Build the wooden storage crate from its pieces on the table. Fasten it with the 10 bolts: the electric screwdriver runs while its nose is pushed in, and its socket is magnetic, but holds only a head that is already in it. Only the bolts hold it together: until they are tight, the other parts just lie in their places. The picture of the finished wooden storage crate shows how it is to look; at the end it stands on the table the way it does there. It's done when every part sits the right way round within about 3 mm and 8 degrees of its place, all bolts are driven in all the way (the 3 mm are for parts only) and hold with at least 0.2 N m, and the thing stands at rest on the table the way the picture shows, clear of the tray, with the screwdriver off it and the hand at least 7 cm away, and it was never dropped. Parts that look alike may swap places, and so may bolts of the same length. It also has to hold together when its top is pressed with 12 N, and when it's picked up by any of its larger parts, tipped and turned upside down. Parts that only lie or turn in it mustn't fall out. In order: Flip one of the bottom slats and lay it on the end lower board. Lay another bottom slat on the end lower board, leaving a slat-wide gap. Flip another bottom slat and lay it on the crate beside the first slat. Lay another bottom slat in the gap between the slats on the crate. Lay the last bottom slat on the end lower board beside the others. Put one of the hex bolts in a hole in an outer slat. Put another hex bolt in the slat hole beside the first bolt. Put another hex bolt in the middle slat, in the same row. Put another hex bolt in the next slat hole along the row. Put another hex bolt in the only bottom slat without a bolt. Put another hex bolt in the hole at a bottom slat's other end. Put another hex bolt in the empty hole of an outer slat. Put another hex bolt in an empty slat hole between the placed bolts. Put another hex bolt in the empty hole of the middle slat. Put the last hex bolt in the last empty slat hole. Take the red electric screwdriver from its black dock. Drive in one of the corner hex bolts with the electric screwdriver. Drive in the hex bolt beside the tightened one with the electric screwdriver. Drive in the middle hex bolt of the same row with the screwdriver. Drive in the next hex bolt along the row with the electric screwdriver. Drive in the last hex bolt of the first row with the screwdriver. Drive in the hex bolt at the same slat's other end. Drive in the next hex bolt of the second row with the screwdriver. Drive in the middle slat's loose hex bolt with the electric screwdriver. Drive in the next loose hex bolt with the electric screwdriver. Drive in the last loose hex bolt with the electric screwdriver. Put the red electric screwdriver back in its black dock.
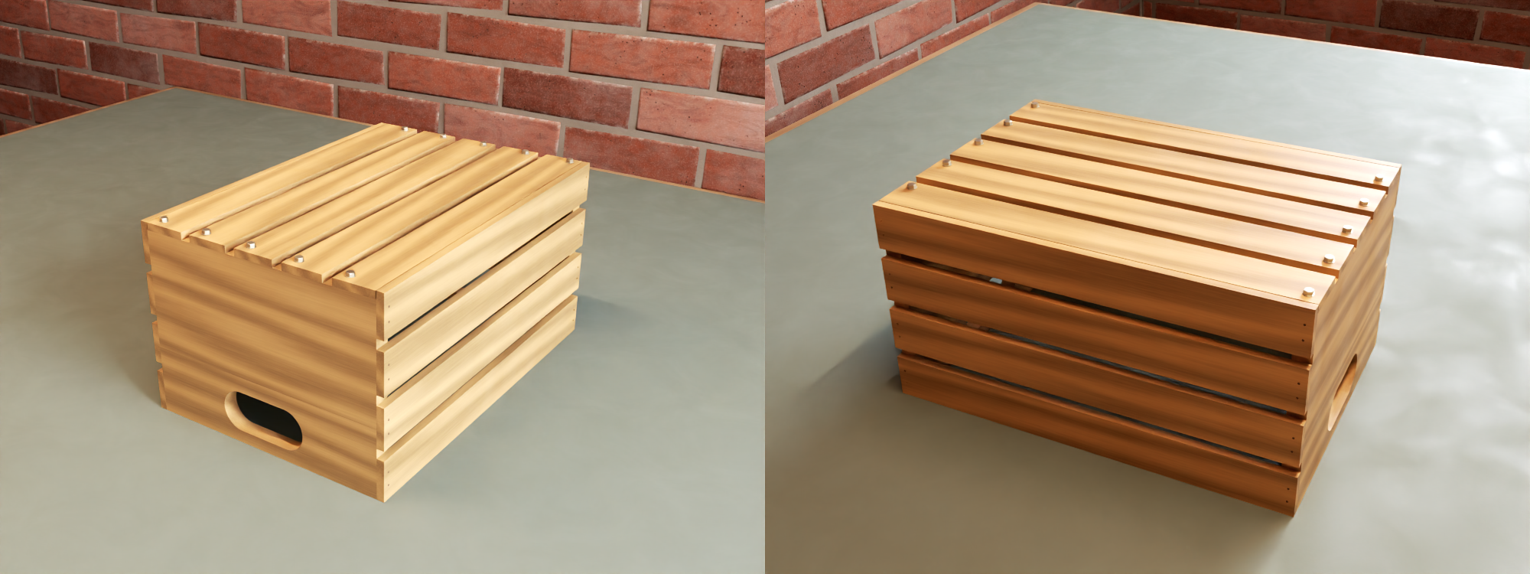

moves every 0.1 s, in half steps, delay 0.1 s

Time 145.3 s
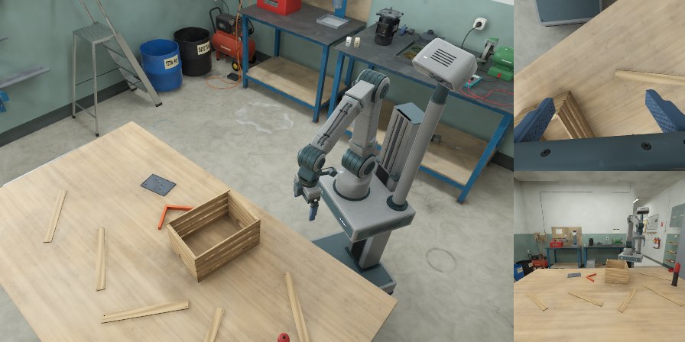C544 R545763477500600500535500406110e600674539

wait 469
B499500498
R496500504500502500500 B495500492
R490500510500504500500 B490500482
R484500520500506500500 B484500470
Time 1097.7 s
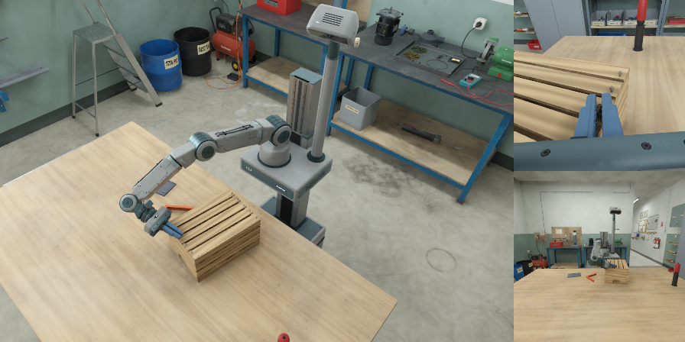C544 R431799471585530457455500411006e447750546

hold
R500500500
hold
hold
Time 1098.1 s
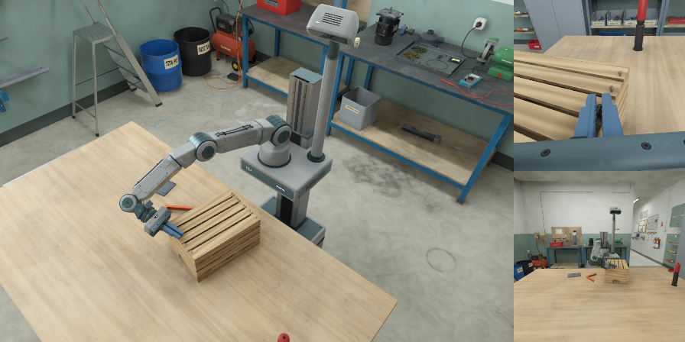C544 R431799471585531457455500411006e447751546

hold
hold
hold
hold
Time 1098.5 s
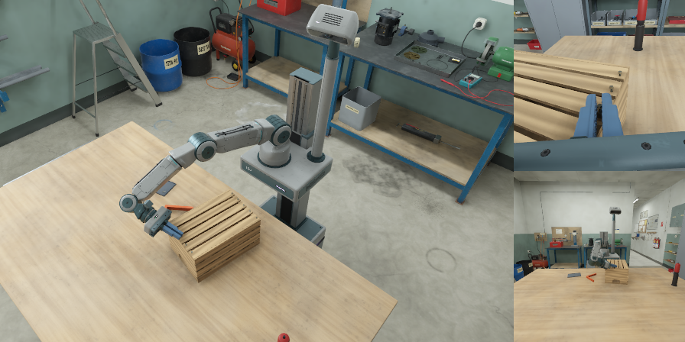C544 R431799471585531457455500411006e447751546

hold
hold
hold
hold
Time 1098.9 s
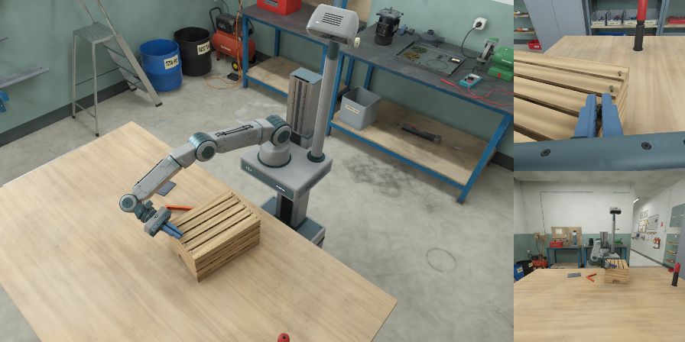C544 R431799471585531457455500411006e447751546

hold
hold
hold
hold
hold
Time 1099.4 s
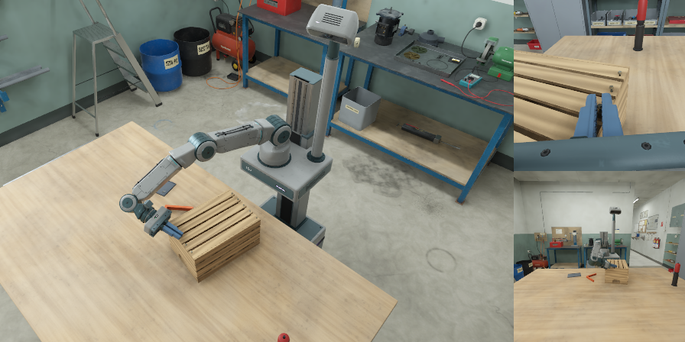C544 R431799471585531457455500411006e447751546

hold
hold
hold
hold
hold
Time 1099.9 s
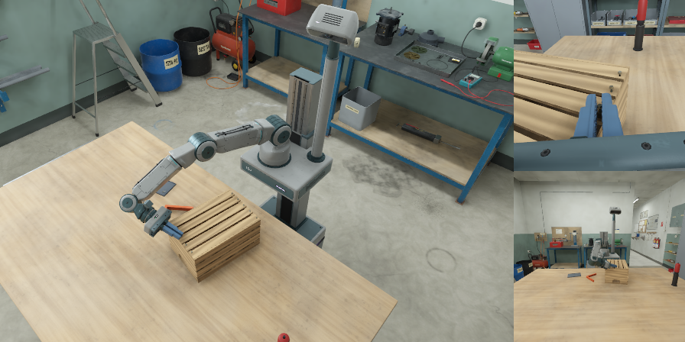C544 R431799471585531457455500411006e447751546

hold
hold
hold
hold
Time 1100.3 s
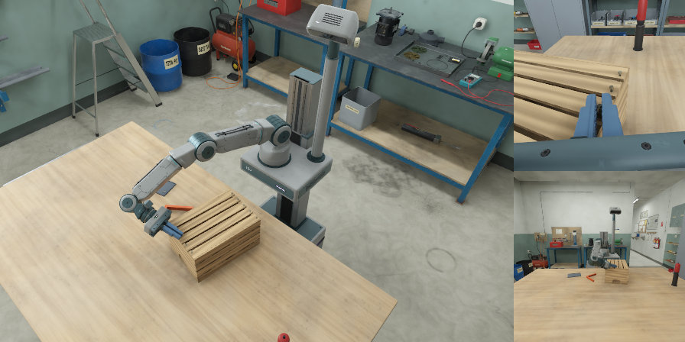C544 R431799471585531457455500411006e447751546

hold
hold
hold
hold
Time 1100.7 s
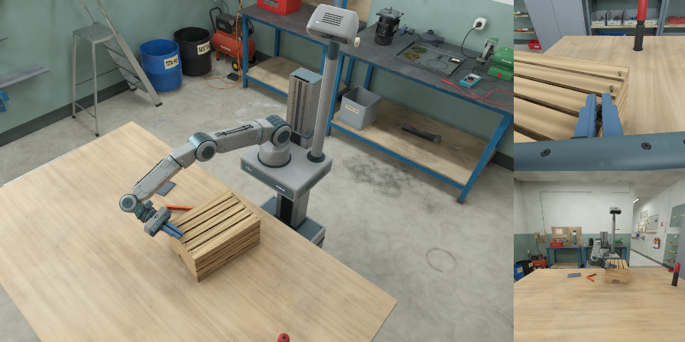C544 R431799471585531457455500411006e447751546

hold
hold
hold
hold
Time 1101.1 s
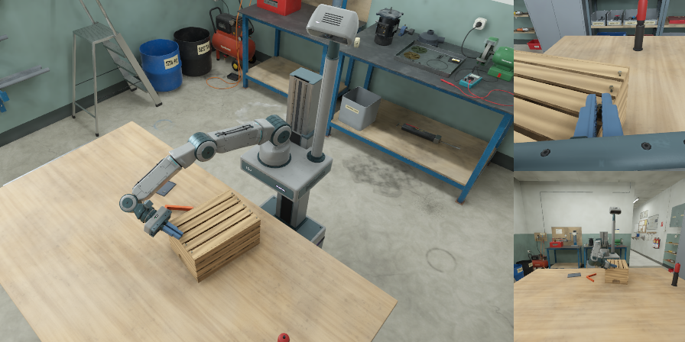C544 R431799471585531457455500411006e447751546

hold
hold
hold
hold
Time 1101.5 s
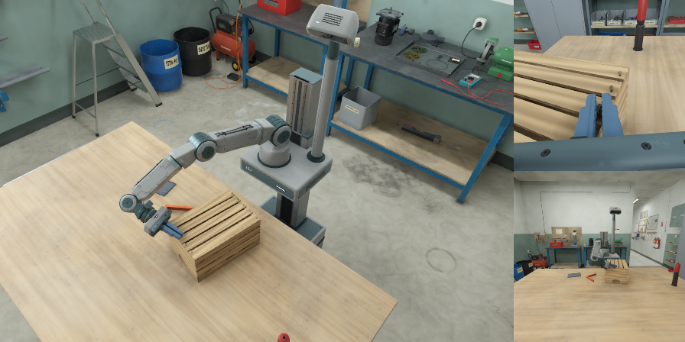C544 R431799471585531457455500411006e447751546

hold
hold
hold
hold
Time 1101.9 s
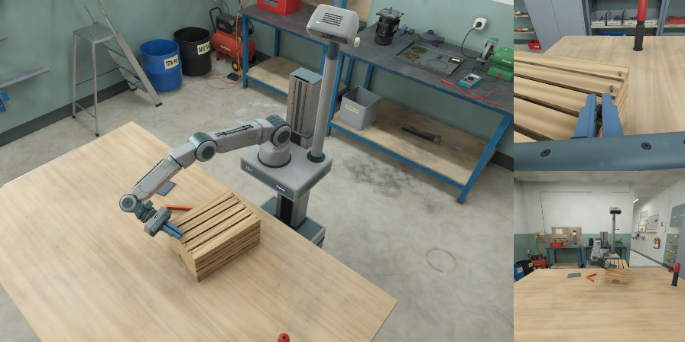C544 R431799471585531457455500411006e447751546

hold
hold
hold
hold
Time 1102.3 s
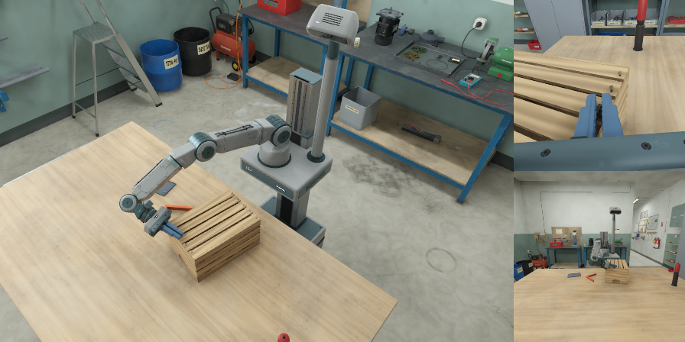C544 R431799471585531457455500411006e447751546

hold
hold
hold
hold
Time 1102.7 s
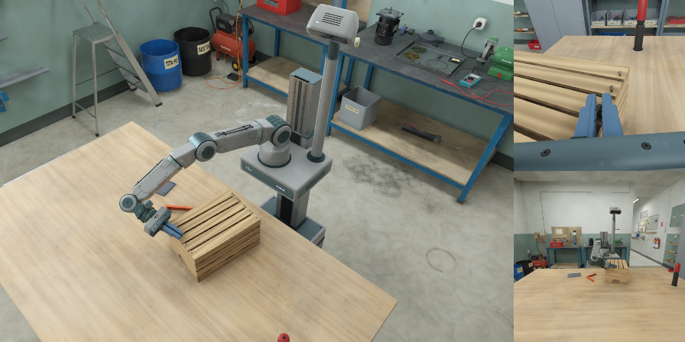C544 R431799471585531457455500411006e447751546

hold
hold
hold
hold
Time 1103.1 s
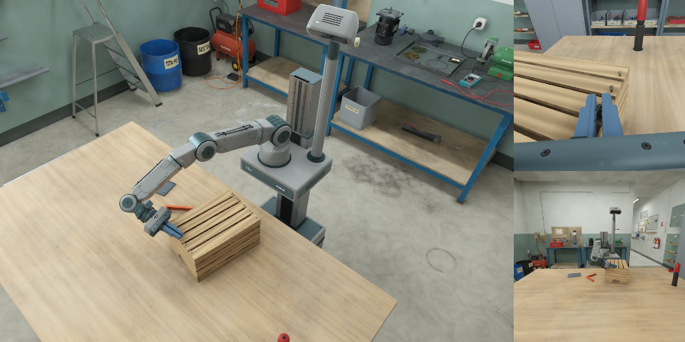C544 R431799471585531457455500411006e447751546

hold
hold
hold
hold
hold
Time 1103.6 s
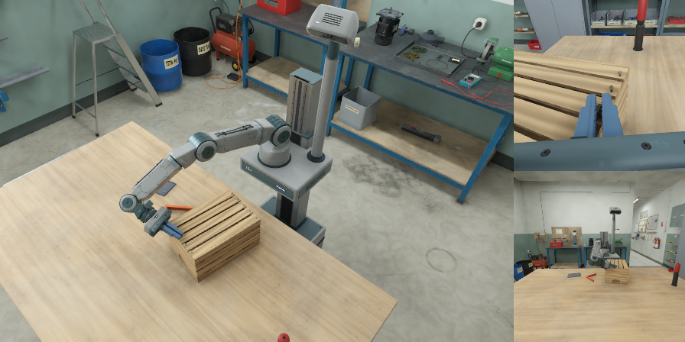C544 R431799471585531457455500411006e447751546

hold
hold
R501502501
R501504501
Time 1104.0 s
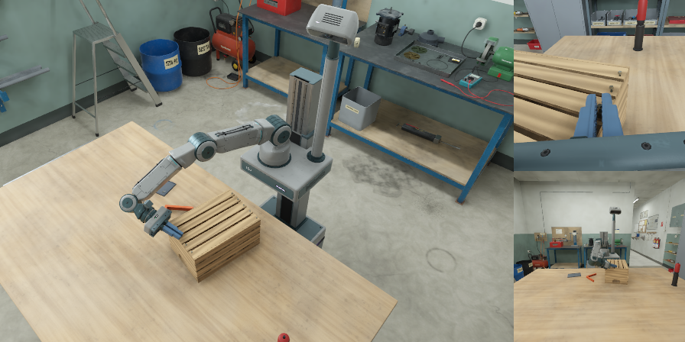C544 R432799471585531457455500411006e447750546

hold
R500502500501498499514
R500500500501498499507
R501500499500500500500
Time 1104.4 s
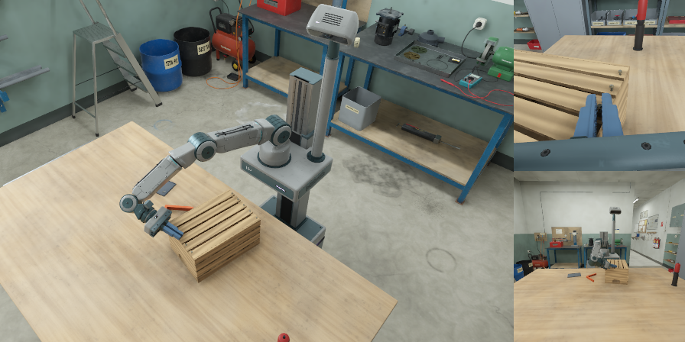C544 R431800471585530458456500410020e447752546

hold
R501500501
hold
hold
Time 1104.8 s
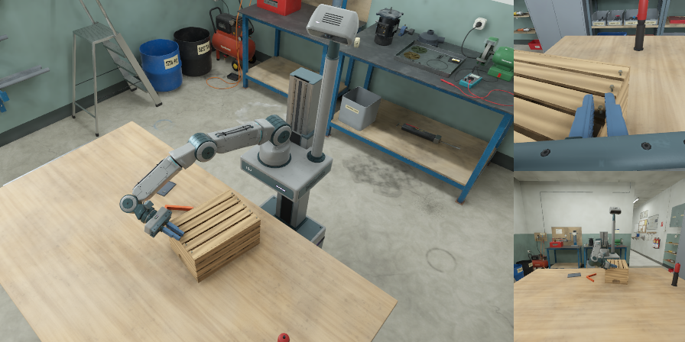C544 R432800471585530458456500410013e447751546

hold
hold
hold
hold
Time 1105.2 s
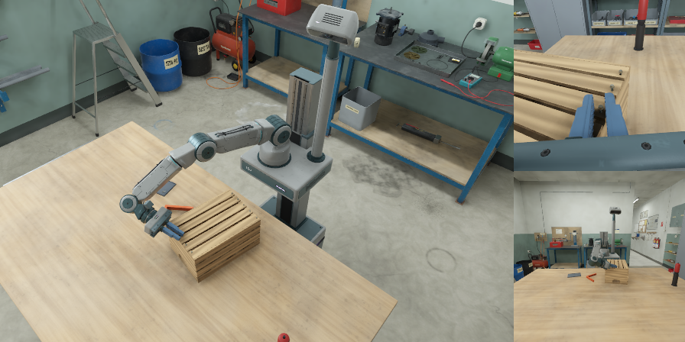C544 R432800471585530458455500410013e447751546

hold
hold
hold
hold
